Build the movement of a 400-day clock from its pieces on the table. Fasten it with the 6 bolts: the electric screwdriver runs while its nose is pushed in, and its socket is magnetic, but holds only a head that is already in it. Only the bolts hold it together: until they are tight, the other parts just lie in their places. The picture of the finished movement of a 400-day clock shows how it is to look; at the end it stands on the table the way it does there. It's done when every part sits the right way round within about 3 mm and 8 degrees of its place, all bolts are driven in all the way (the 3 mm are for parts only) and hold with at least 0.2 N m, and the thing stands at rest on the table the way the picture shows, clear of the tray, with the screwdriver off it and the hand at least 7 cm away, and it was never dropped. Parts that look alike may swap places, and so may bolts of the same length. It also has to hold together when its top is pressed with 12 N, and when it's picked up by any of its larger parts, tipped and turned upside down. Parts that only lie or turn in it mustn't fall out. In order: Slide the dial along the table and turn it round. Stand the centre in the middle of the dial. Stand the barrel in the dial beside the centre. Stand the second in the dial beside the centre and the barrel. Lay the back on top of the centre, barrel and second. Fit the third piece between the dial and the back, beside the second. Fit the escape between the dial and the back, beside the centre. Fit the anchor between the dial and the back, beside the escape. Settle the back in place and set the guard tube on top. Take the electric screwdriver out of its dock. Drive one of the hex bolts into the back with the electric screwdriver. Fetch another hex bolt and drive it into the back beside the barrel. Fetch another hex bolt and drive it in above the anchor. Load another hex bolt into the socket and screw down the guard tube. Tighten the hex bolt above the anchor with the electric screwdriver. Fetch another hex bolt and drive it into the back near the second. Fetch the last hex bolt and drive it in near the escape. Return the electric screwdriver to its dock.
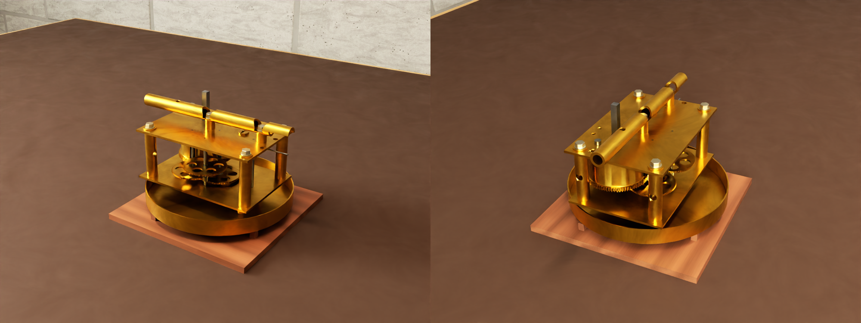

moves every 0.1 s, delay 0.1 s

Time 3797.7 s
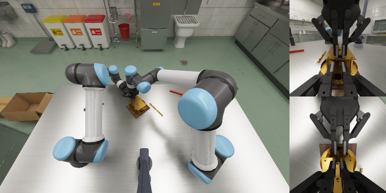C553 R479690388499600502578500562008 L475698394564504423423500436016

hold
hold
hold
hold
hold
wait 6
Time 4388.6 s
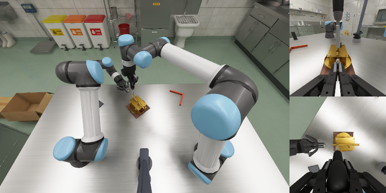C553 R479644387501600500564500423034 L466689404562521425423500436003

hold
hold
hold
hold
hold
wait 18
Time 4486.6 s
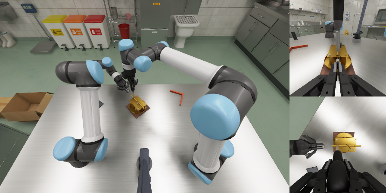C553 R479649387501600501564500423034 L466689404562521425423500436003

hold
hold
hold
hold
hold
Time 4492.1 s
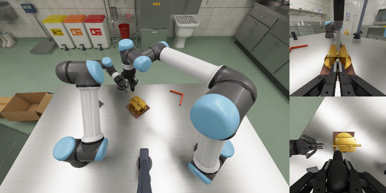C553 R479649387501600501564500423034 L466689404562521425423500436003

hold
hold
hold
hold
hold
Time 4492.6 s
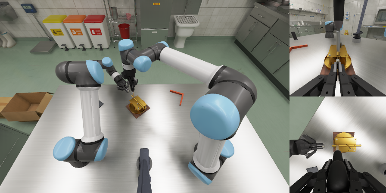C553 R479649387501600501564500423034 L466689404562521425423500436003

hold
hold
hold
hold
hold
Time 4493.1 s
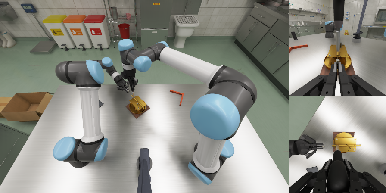C553 R479649387501600501564500423034 L466689404562521425423500436003

hold
hold
hold
hold
hold
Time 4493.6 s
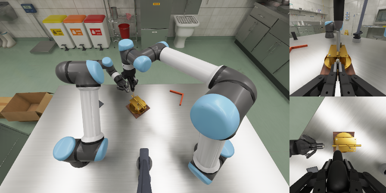C553 R479649387501600501564500423034 L466689404562521425423500436003

hold
hold
hold
hold
hold
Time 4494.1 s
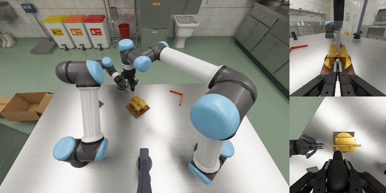C553 R479649387501600501564500423034 L466689404562521425423500436003

hold
hold
hold
hold
hold
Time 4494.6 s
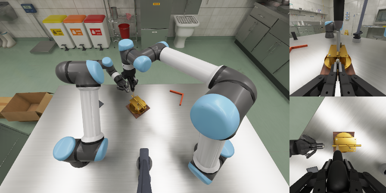C553 R479649387501600501564500423034 L466689404562521425423500436003

hold
hold
hold
hold
hold
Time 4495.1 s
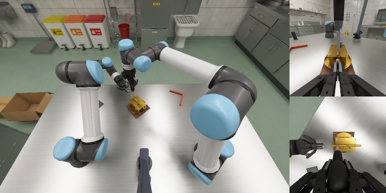C553 R479649387501600501564500423034 L466689404562521425423500436003

hold
hold
hold
hold
hold
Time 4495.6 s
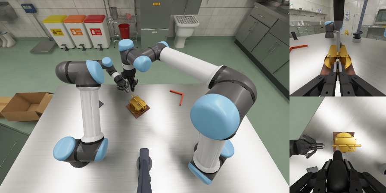C553 R479649387501600501564500423034 L466689404562521425423500436003

hold
hold
hold
hold
hold
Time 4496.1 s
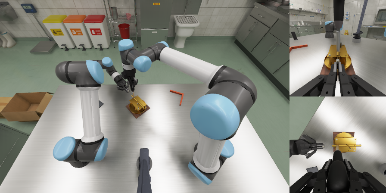C553 R479649387501600501564500423034 L466689404562521425423500436003

hold
hold
hold
hold
hold
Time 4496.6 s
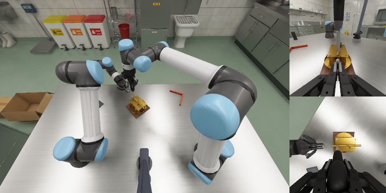C553 R479649387501600501564500423034 L466689404562521425423500436003

hold
hold
hold
hold
hold
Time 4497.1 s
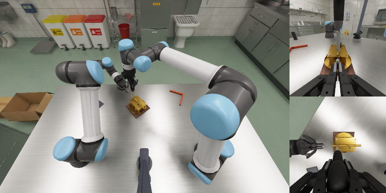C553 R479649387501600501564500423034 L466689404562521425423500436003

hold
hold
hold
hold
hold
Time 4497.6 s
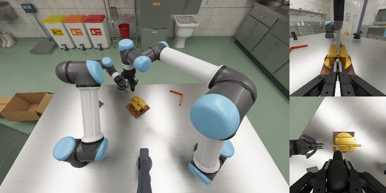C553 R479649387501600501564500423034 L466689404562521425423500436003

hold
hold
hold
hold
hold
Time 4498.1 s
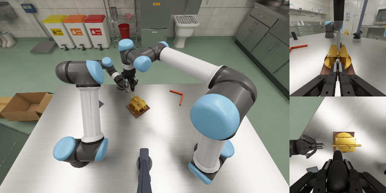C553 R479649387501600501564500423034 L466689404562521425423500436003

hold
hold
hold
hold
hold
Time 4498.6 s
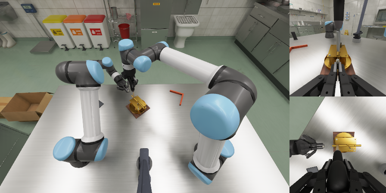C553 R479649387501600501564500423034 L466689404562521425423500436003

hold
hold
hold
hold
hold
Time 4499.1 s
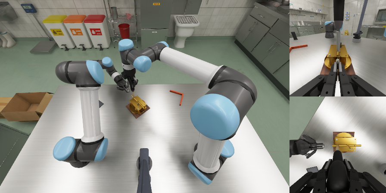C553 R479649387501600501564500423034 L466689404562521425423500436003

hold
hold
hold
hold
hold
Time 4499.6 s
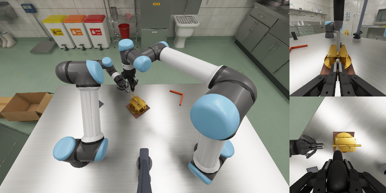C553 R479649387501600501564500423034 L466689404562521425423500436003

hold
hold
hold
hold
hold
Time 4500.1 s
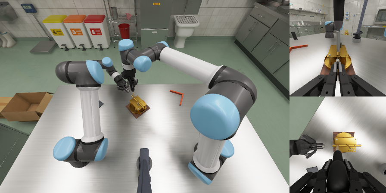C553 R479649387501600501564500423034 L466689404562521425423500436003

R500504501
hold
hold
hold
hold
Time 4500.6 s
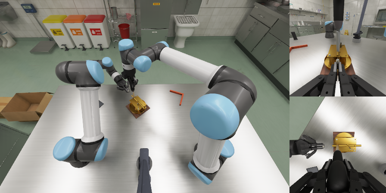C553 R479649387501600501564500423034 L466689404562521425423500436003

hold
hold
hold
hold
hold
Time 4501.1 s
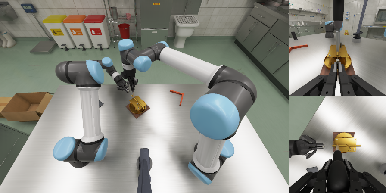C553 R479649387501600501564500423034 L466689404562521425423500436003

hold
hold
hold
hold
hold
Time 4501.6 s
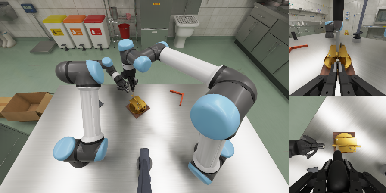C553 R479649387501600502564500423034 L466689404562521425423500436003

hold
hold
hold
hold
hold
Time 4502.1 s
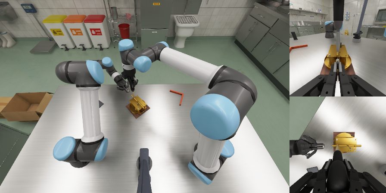C553 R479650387501600501564500423034 L466689404562521425423500436003

hold
hold
hold
hold
hold
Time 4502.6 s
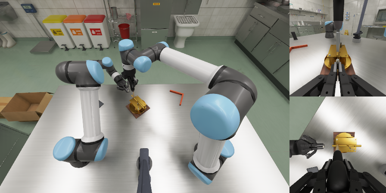C553 R479650387501600501564500423034 L466689404562521425423500436003

hold
hold
hold
hold
hold
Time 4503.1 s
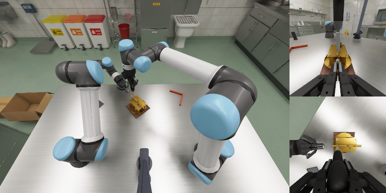C553 R479650387501600501564500423034 L466689404562521425423500436003

hold
hold
hold
hold
hold
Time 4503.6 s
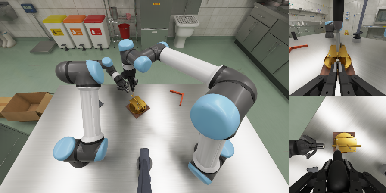C553 R479650387501600501564500423034 L466689404562521425423500436003

hold
hold
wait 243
R500502500
R500501500
R500500500
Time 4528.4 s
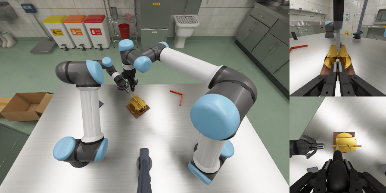C553 R479650387501600501564500423034 L466689404562521425423500436003

R500500500
R500500500
hold
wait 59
R500498500
R500497499
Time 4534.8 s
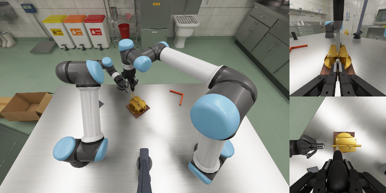C553 R479649387501600501564500423034 L466689404562521425423500436003

R500494499
R500491500
R500489500
R500491500
R500490500
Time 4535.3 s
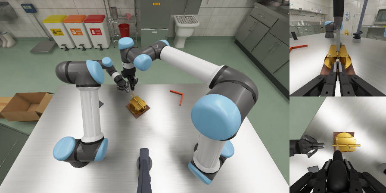C553 R479647387501600501564500423034 L466689404562521425423500436003

R500490500
R500492500
hold
hold
hold
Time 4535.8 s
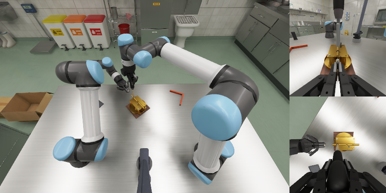C553 R479643387501600501564500423034 L466689404562521425423500436003

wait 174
R500494500
R500486501
R497482505500495500500 L500499499
R490485512500486500500
R486490518499479500500 L500500500
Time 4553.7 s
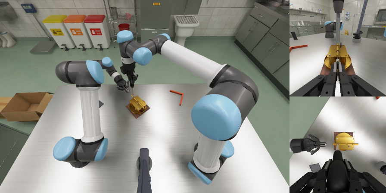C553 R478638388501600502566501425034 L466689404562521425423500436003

R484493520499476500500
R485495520500477500500
R486495517500479500500
R488495514500483500500
R491497511500487500500
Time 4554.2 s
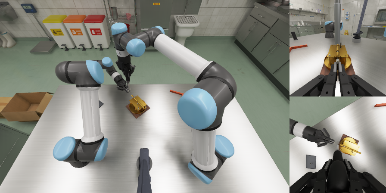C553 R470634397501600501591500458034 L466689404562521425423500436003

R494498507500491500500
hold
hold
hold
hold
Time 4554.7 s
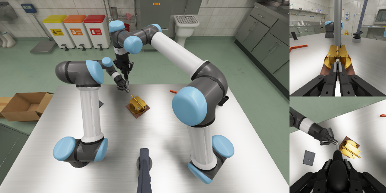C553 R468634400501600501596500471034 L466689404562521425423500436003

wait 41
R500503501
R500510502
R499514501
R499513500
R499509500
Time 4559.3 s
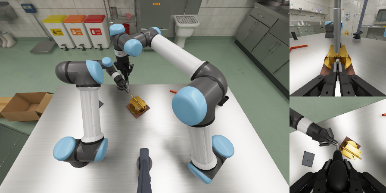C553 R468638401501600501596499470034 L466689404562521425423500436003

R499507501
R499505501
R500504500
hold
R500500500
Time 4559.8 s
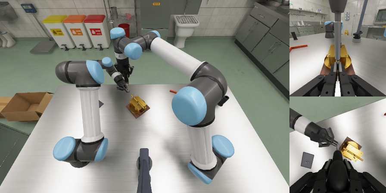C553 R467642401501600501596499470034 L466689404562521425423500436003

hold
hold
hold
hold
hold
hold
hold
hold
hold
hold
hold
hold
hold
hold
hold
hold
hold
hold
hold
hold
hold
hold
R500499499
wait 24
R500500500
R500501500
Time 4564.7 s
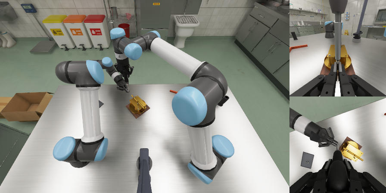C553 R467642401501600501596500470034 L466689404562521425423500436003

R500502500
hold
R500501500
R501501500
R501501500 L500499500
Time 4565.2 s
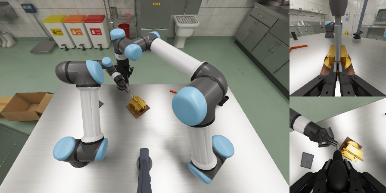C553 R467643401501600501596500470034 L466689404562521425423500436003

hold
hold
hold
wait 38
R500501500500504500500
R500501500500511500500
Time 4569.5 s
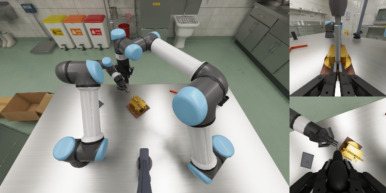C553 R467643401500600501596500470034 L466689404562522425423500436003

R500501500500516500500
R500501500500518500500
R500501500500518500500
R500501500500517500500
R500501500500512500500
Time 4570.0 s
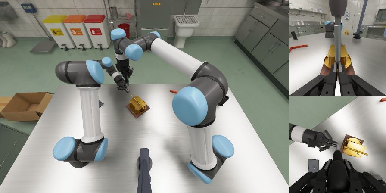C553 R467643401500600501584500446034 L466689404562522425423500436003

R500501500500502500500
R500501500500499500500
R500501500500507500500
R500501500500515500500
R500501500500518500500
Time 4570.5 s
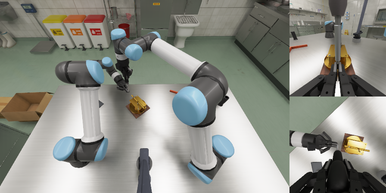C553 R467643401500600500576500435034 L466689404562522425423500436003

R500501500500514500500
R500501500500506500500
R500501500500499500500
hold
hold
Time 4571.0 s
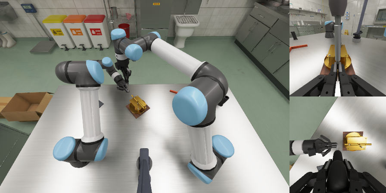C553 R467643401500600500564500423034 L466689404562522425423500436003

hold
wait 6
R500501500500504500500
R500501501500512500500
R500501501500517500500
R500501500500518500500
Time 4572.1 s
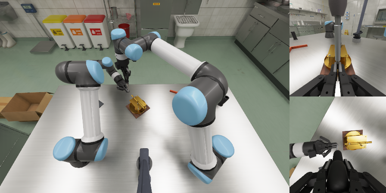C553 R467643401500600500555500416034 L466689404562522425423500436003

R500501500500518500500
R500501500500518500500
R500501500500511500500
R500501500500500500500
R500501500500499500500
